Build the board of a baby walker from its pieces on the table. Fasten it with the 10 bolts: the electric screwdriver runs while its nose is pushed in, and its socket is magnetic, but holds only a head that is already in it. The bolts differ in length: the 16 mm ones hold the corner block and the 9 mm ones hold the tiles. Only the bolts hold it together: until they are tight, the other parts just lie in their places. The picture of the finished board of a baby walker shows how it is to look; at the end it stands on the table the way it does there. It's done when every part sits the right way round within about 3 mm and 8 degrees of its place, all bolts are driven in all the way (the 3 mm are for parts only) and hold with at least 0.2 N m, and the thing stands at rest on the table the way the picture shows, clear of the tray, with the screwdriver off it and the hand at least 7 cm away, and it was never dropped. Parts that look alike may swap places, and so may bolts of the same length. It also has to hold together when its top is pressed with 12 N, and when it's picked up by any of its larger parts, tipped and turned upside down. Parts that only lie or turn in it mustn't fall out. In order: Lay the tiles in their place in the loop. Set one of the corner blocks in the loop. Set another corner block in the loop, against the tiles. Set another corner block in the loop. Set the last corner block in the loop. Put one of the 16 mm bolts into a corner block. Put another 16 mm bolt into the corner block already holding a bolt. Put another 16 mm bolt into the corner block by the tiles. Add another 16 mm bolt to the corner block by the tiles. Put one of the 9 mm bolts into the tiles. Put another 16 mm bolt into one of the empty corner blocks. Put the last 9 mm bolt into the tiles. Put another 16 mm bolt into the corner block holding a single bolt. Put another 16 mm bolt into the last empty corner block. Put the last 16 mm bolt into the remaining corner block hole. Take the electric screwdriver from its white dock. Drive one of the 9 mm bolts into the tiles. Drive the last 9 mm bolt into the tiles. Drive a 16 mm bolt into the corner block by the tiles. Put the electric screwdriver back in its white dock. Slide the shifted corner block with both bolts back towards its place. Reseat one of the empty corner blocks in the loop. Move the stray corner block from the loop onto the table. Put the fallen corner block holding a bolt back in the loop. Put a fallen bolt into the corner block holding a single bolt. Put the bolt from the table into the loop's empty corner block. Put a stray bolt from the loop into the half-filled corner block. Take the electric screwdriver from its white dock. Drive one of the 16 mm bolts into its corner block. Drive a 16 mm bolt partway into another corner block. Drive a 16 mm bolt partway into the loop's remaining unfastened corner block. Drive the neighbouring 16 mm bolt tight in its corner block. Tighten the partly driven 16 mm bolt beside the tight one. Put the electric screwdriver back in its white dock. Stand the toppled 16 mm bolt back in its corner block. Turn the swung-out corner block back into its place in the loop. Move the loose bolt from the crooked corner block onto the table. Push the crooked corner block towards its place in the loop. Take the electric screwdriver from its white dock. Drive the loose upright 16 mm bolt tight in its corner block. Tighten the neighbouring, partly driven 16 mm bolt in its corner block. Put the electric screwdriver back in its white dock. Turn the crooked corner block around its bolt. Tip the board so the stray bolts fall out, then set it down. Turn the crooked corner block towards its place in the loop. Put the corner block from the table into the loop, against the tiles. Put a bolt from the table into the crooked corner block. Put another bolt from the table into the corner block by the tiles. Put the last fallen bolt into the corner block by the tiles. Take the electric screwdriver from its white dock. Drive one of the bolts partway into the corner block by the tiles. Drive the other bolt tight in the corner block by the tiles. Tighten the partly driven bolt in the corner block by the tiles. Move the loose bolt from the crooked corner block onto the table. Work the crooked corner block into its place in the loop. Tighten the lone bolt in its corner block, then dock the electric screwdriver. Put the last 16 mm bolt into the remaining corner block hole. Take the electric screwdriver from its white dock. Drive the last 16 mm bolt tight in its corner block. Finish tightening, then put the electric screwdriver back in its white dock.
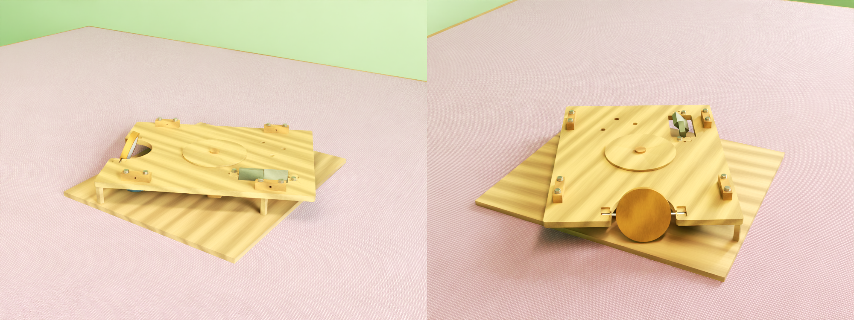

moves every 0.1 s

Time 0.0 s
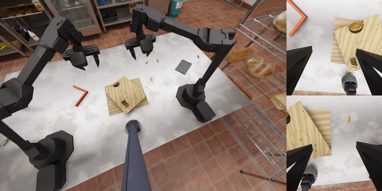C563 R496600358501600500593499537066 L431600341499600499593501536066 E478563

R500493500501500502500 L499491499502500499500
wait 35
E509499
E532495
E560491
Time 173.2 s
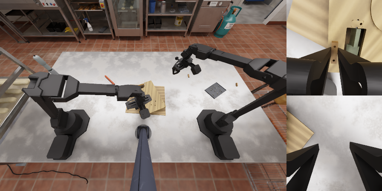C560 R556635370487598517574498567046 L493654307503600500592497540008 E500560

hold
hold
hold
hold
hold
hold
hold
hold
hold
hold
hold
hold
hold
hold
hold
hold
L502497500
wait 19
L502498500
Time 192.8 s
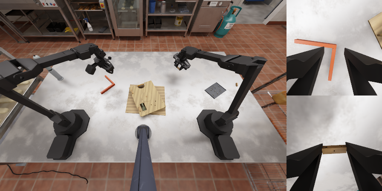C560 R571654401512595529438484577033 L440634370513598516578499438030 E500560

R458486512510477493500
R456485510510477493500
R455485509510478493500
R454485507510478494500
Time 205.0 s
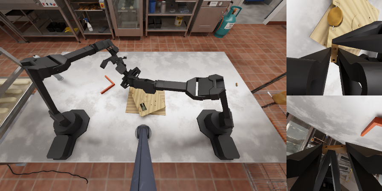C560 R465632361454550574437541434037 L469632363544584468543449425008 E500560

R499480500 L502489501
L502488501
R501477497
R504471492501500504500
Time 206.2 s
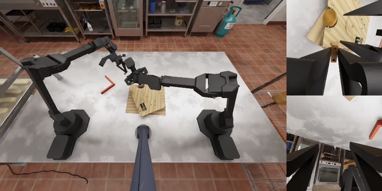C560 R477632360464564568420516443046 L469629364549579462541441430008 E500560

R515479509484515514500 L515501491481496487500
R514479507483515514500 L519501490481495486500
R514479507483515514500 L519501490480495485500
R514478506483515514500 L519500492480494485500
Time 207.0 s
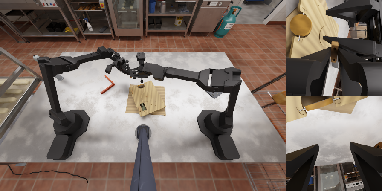C560 R487637363471582550405482473046 L480632360573541445526409468008 E500560

R508479500483514513500 L512495507482490485500
R509482498482514513500 L511495510482489485500
R509483497482514512500 L509495512482488486500
R507482496482514513500 L507496515483487486500
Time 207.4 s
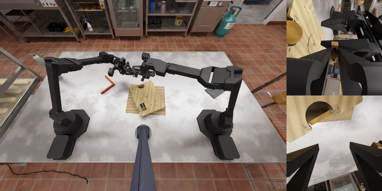C560 R490639362470588536405470493046 L484632362583518448515402489008 E500560

R506482496483513513500 L505496517484487486500
R505481495483513513500 L503498518485487487500
R505482495483513513500 L502498519486487488500
R504482494482514513500 L500498520487487489500
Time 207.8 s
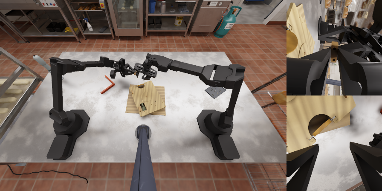C560 R492639360464591522409461514046 L485633367591500459503400508008 E500560

R503481495482514513500 L500498520489488490500
R502480495482513513500 L499499518490489491500
R501479496482513513500 L498499517492490492500
R500478496482513513500 L497498515493492493500
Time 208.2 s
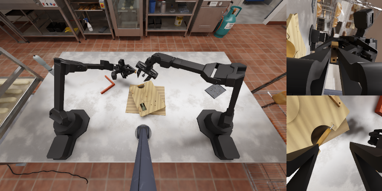C560 R492639359457590508417457536046 L485635373595488470494402519008 E500560

R499477497483514513500 L497498514495493494500
R498477498483513513500 L497498512496494495500
R498476499483514514500 L497497509497495496500
R498476501483514514500
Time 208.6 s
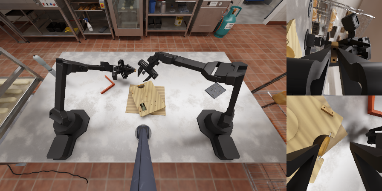C560 R492639358448585497429459557046 L484636376596483476489404524008 E500560

R499476503483514514500
R498474504484514514500 L499495502
R498478506484515513500
R498488507483515512500 L499495502501499498500
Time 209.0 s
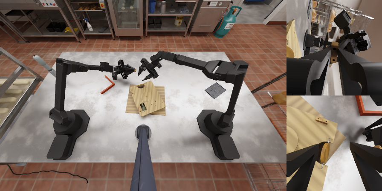C560 R492637359438578489443465575046 L484636376596483477488404524008 E500560

R499493508482516511500
R499494510482516511500
R499494512482516510500
R499492513483516511500
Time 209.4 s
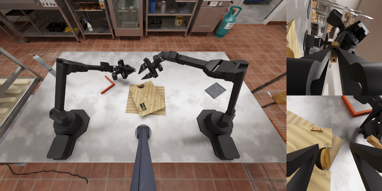C560 R492636362428568486460476589046 L484636376596482478488404524008 E500560

R500490515483516511500
R502489517483517511500
R503489519483517511500
R504489520483517511500
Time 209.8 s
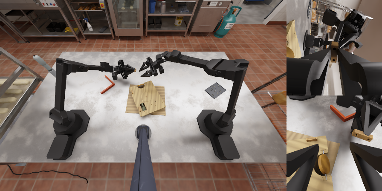C560 R492635367419557488478491597046 L484636376596482478488404524008 E500560

R504489520484516511500
R504488520484516510500
R503488520486515510500
R502489520487514509500
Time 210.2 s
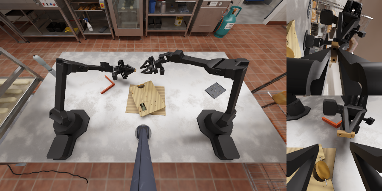C560 R493632373412547493495506600046 L484636376596482478488404524008 E500560

R497491518489512508500
R490491516491510508500
R484492512494508507500
R481492508
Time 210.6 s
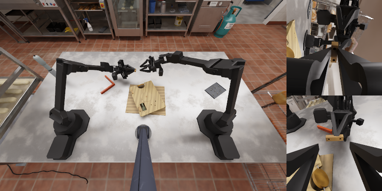C560 R491633377409541497505517598046 L484636376596482478488404524008 E500560

R482492504
hold
hold
hold
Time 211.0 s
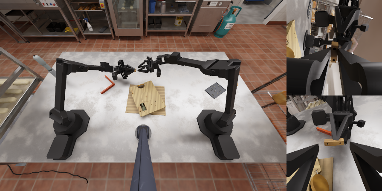C560 R488634377409541498506518598046 L484636376596482478488404524008 E500560

hold
R497488503
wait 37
R495490502
R491491501
R488493501
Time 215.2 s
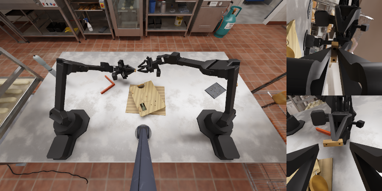C560 R488635377409541498506518598046 L484636376596482478488404525008 E500560

R485493500502500502500
R485492500
R486491501502500502460
R490491501502500502460
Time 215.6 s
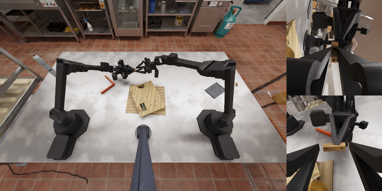C560 R484636377409541498506518598040 L484636376596482478488404525008 E500560

R493490502502501502460
R496489502502501502464
hold
hold
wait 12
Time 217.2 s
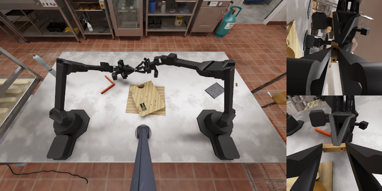C560 R483636377409541499506517598033 L484636376596482478488404524008 E500560

R497488501 L500492501501500498514
R498485501 L501489501502500498513
R499482501502500503500 L501486501
R499481500
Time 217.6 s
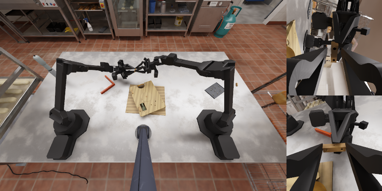C560 R483636377409541499506517598033 L484636376596482478488404525021 E500560

L500486501503500498500
L495488502
L489489502503501499500
L481489498505503502500
R501480500 L478489493506506505500
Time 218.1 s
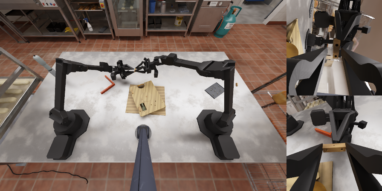C560 R483636377409541499506517598033 L481638376596485476491403524021 E500560

R506476500503500503500 L482488485508509510500
R512472498503498502500 L489487478510512513500
R516468492504495501500 L495489472511513515500
R515467485505491499500 L497491472512513516500
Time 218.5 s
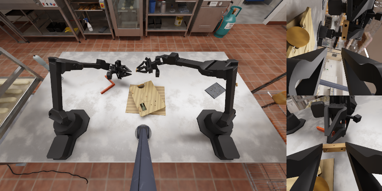C560 R487635376409542496504517599033 L477639370593501464509402518021 E500560

R509468475506486496500 L498493472512512517500
R502470467507482494500 L497494474513511517509
R498473464508481492500 L494495477514511517500
R496476465509481491500 L491496479514510517500
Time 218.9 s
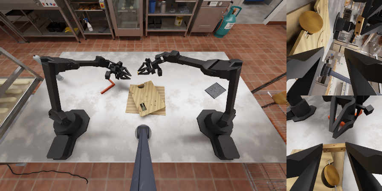C560 R489634366416552482488515598033 L475641361585524453530405506030 E500560

R498487468509482488500 L489496482515509516500
R501497472508483486500 L487496485516509516500
R505500476508484485500 L485496488516508516500
R508502480508486484500 L483495490517507516500
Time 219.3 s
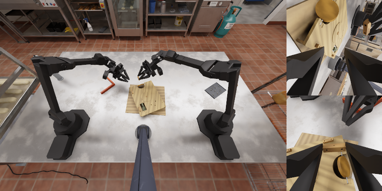C560 R490636357431567471472512595033 L471644357573546450548413490030 E500560

R511504484508487483500 L482494493518506516500
R512504487509489482500 L481493496518506516500
R513504490510490482500 L480493500519506516500
R514505493511491482500 L479492502519506515500
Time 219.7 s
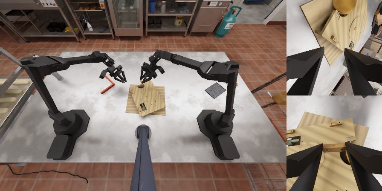C560 R494640352451582470464512592033 L464646355559567455563427473030 E500560

R515505497511492482500 L479491505520505514500
R517504500512493482500 L479489507520504514500
R517503504512494481500 L478487509521504513500
R517502506513495482500 L478485511521503513500
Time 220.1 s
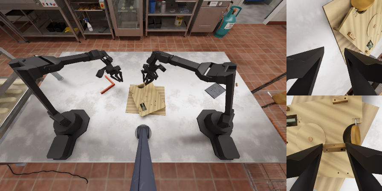C560 R500644351472593477459510591033 L457646357544584467572445457030 E500560

R517502507514496482500 L478483513522503512500
R517501508515497482500 L478481514522503512500
R516500510515497482500 L478479515523503511500
R516498511515498483500 L478476516523503511500
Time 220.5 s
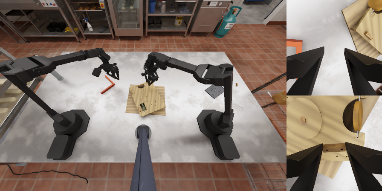C560 R507647353494599490458506591033 L450643361530594485577467446030 E500560

R515496513515498484500 L479474518524502510500
R514494514515499486500 L480472519524502509500
R513497513515499486500 L482471518522502508500
R512502511513499488500 L484472517520502507500
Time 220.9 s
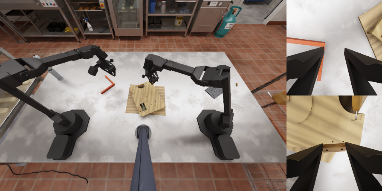C560 R512648357512599505458501591033 L443637367518598506578489439030 E500560

R508508509511499491500 L488475513516501505500
R505513507508500494500 L493479510512501503500
R502515505 L497483506
R500512503503500499500
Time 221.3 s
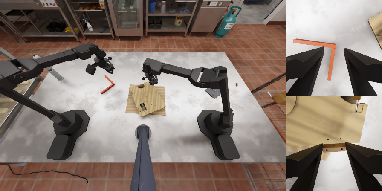C560 R514653359519597513458497590033 L440635369513598515578499438030 E500560

L501487502
hold
hold
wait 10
L502487501504500498500
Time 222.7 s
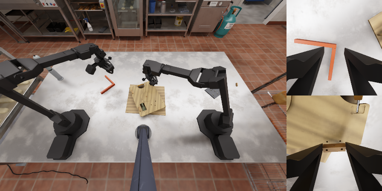C560 R514655359520597513457496590033 L440635370513598515578500438030 E500560

hold
hold
hold
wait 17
R499497500
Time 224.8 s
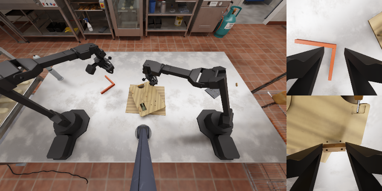C560 R514655359520597513457497590033 L440634370513598516578500438030 E500560

R499499500
R498500499
R498501500
R498501500
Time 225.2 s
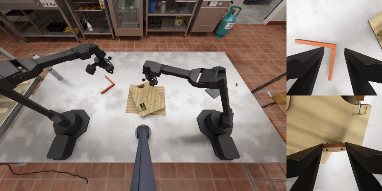C560 R514656359520597513457496590033 L440634370513598516578500438030 E500560

hold
R499499500
R499499500
R499499501
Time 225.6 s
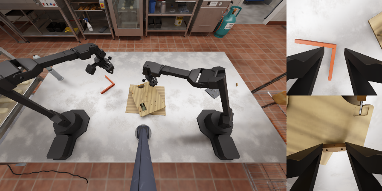C560 R514657359520597513457497590033 L440634370513598516578500438030 E500560

hold
R499498501
R499498501
hold
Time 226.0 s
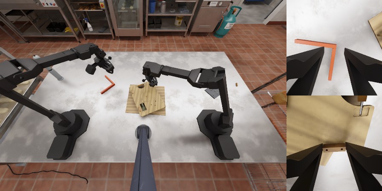C560 R514657359520597513457496590033 L440634370513598516578500438030 E500560

R499498501
R499498501
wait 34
R499497501501500501514
R498492501501500502510
